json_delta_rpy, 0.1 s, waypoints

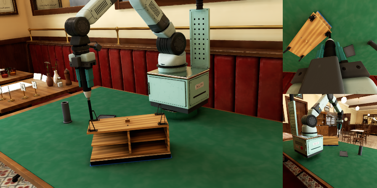R 533 -63 295, 0 2 -100, 24 -97 -2, 33. Camera 1178 846 573, -69 -66 -30, -67 74 -8

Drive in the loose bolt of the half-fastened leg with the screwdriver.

{"arm": {"position": {"x": -1.7, "y": -0.5, "z": -7.1}, "rotation": {"roll": 0.1, "pitch": 0.0, "yaw": 0.0}, "grip": 0.00}}
